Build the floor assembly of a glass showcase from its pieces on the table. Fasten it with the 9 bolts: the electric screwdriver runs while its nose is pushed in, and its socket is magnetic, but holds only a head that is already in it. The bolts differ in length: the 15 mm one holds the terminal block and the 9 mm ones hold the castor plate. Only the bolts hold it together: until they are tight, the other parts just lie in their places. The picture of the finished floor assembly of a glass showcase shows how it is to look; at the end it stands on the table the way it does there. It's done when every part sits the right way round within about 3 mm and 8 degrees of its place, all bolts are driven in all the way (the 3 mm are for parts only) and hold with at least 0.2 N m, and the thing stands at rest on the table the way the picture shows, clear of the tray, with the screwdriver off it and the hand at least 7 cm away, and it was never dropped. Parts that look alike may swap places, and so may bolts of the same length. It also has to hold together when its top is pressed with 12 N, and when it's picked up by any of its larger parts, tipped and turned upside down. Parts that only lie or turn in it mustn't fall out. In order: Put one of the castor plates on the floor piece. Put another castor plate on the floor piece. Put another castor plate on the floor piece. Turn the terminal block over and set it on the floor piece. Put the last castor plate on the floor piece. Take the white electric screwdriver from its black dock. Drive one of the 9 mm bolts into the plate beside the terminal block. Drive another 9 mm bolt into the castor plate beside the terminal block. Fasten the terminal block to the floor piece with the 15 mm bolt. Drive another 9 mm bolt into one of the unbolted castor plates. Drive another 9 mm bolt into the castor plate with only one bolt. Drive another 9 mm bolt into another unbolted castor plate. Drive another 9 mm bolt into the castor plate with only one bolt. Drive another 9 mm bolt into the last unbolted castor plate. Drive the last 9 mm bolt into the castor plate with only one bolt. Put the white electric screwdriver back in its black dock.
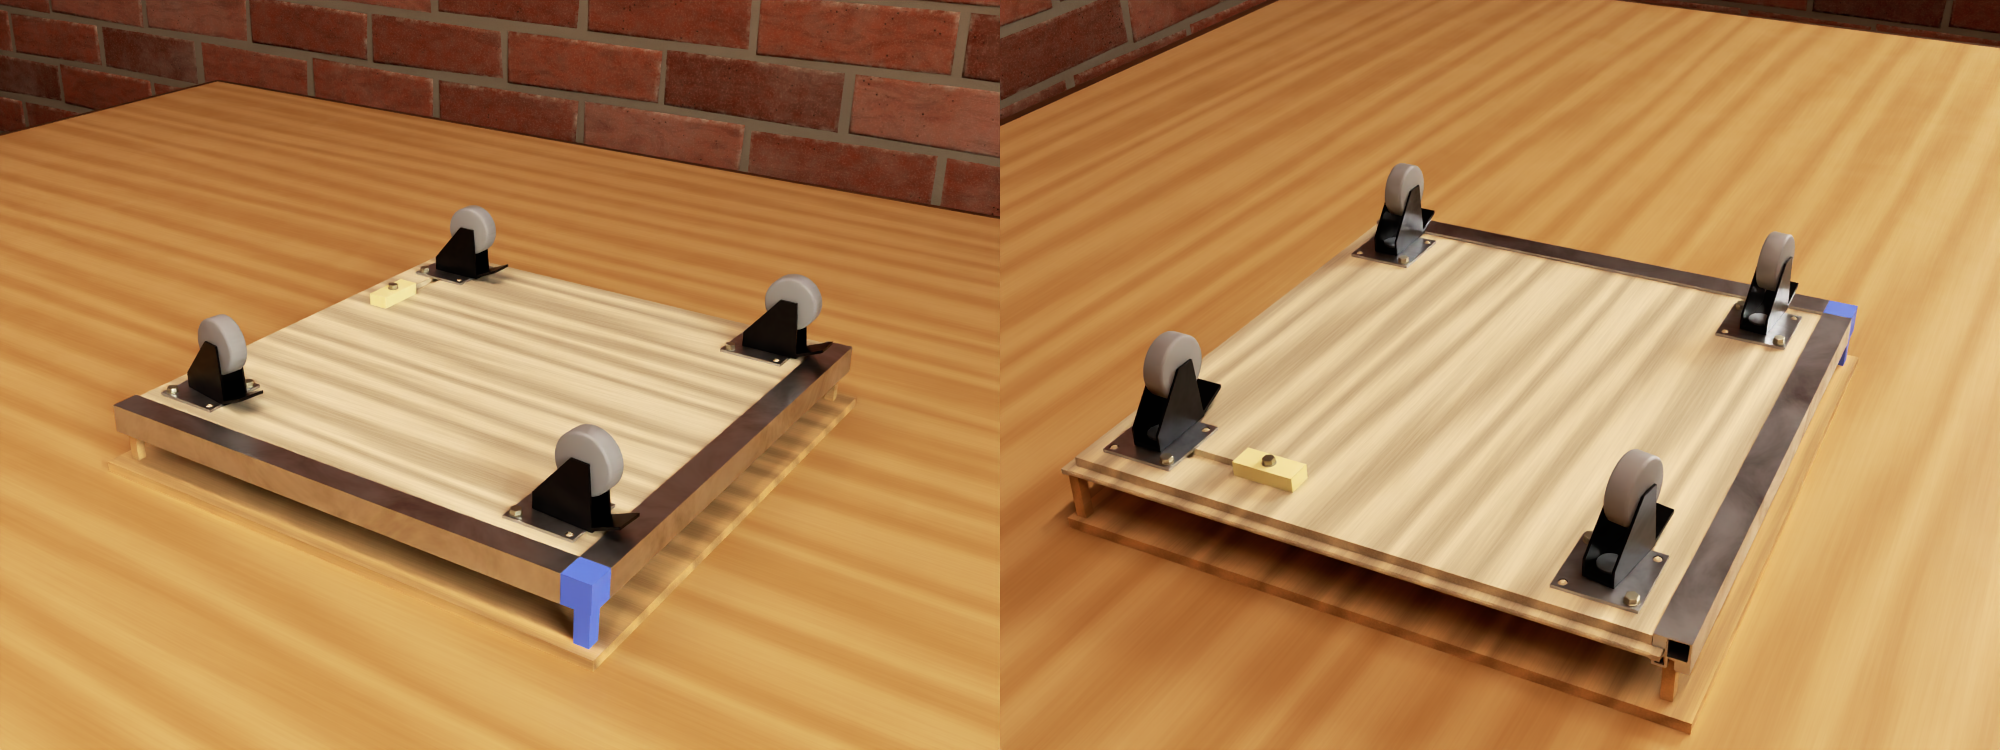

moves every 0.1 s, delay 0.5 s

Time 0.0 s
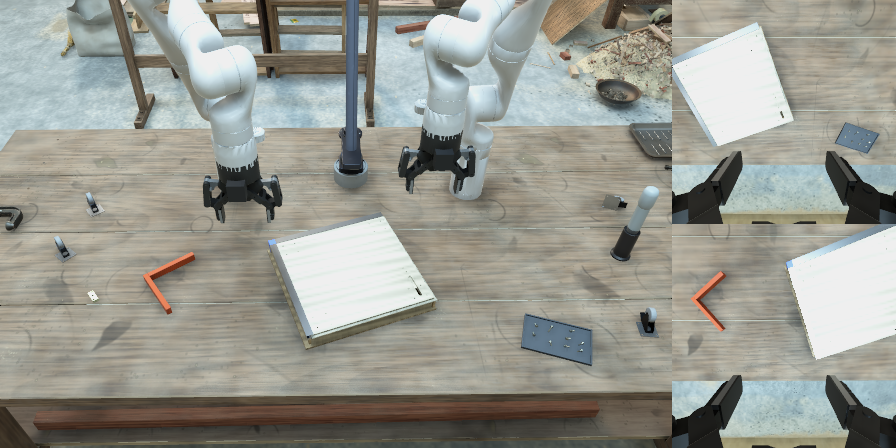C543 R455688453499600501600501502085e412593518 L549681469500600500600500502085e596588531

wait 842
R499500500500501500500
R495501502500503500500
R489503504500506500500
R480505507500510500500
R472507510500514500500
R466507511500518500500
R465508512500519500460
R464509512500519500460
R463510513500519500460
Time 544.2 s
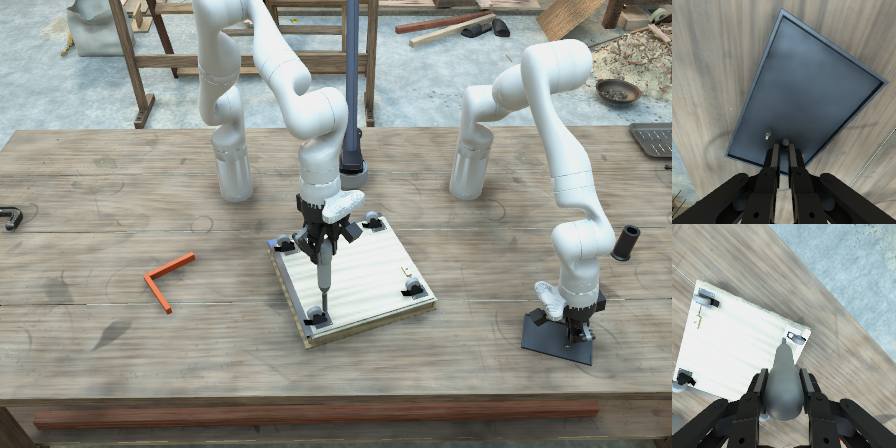C543 R493703445504600497428501430034e447599508 L630755435523597504484500599008e598620484

R501500499
R503500500
R504500502
R502500503
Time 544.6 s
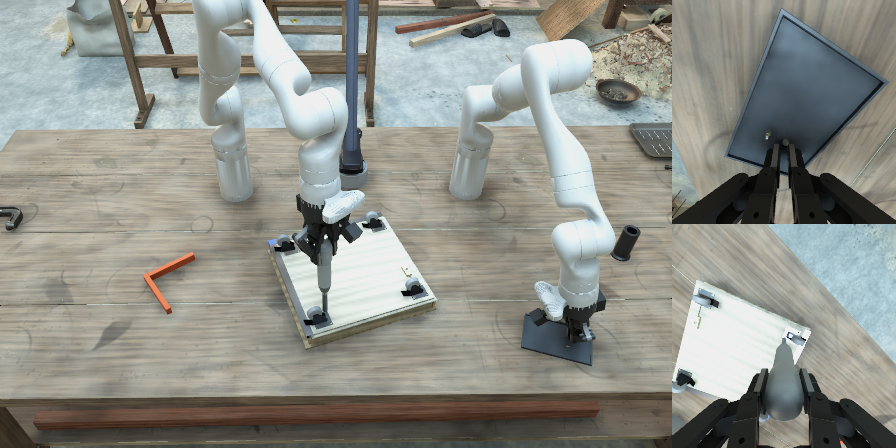C543 R493703444504600497428501430034e447599508 L630755435523597504484500599008e598620484

R500500503
R497501502
R496500501
R498498499
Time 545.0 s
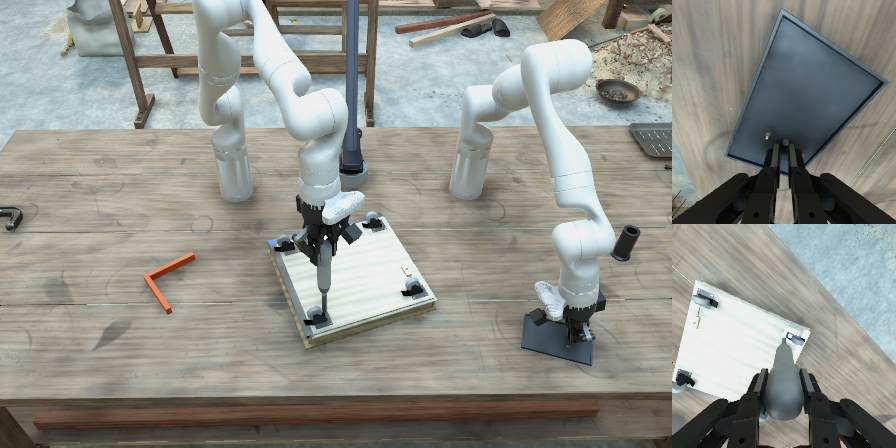C543 R493703444504600497428501430034e448600508 L630755435523597504484500599008e598620484

R500498498
R501500499
R501501500
R500501500
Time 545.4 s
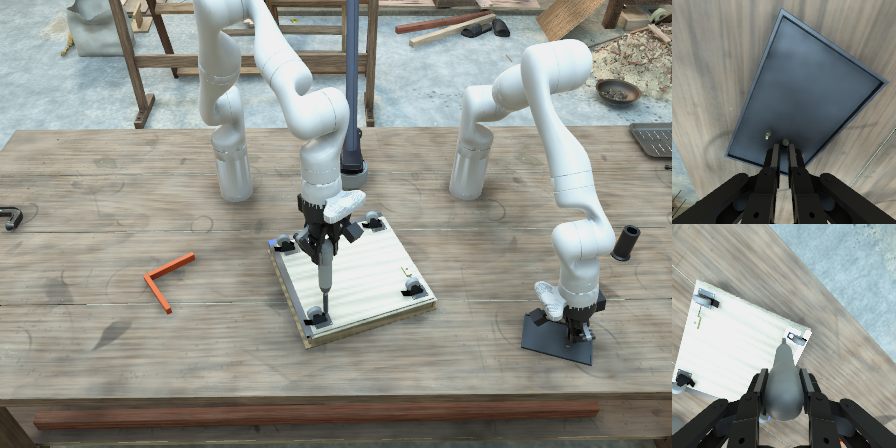C543 R493703445504600497428500430034e447599509 L630755435523597504484500599008e598620484

hold
hold
hold
hold
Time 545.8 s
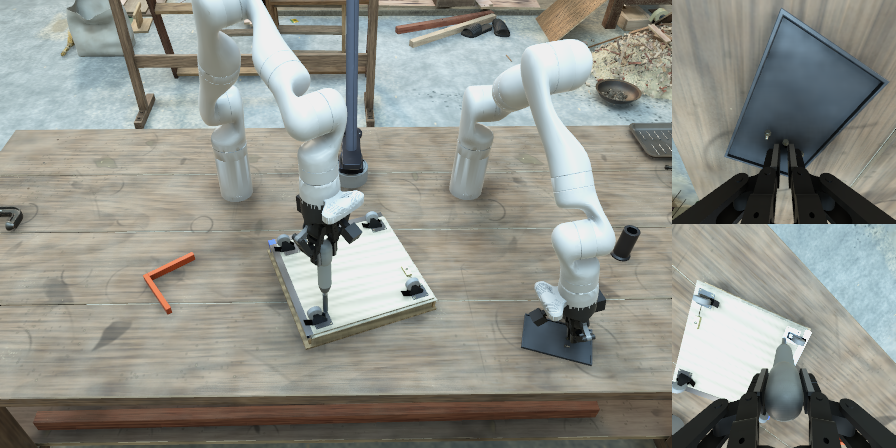C543 R493703444504600497428501430034e447599508 L630755435523597504484500599008e598620484

hold
hold
hold
hold
